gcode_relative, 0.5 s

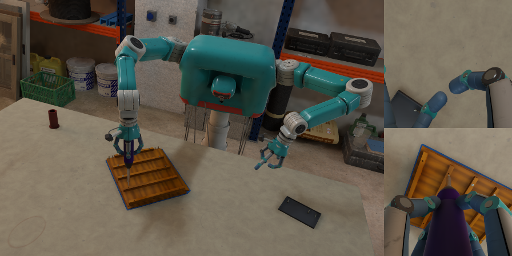R 603 -273 198, 0 2 -100, -94 -34 0, 29, tips 0 -21 122, 21 0 122, 0 22 122, -21 0 122. L 399 244 130, 8 -28 -96, -55 -81 20, 9, tips 0 11 111, 96 0 108, 0 -11 111, -96 0 109. Base. Camera 1486 69 915, -84 -12 -53, -21 97 12

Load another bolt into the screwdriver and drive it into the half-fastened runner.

T1 G91 G1 X0.0 Y0.0 Z0.0 A0.0 B0.0 C0.0 S14.1
T2 G91 G1 X28.6 Y84.2 Z-37.7 A6.8 B6.1 C10.8 S9.0
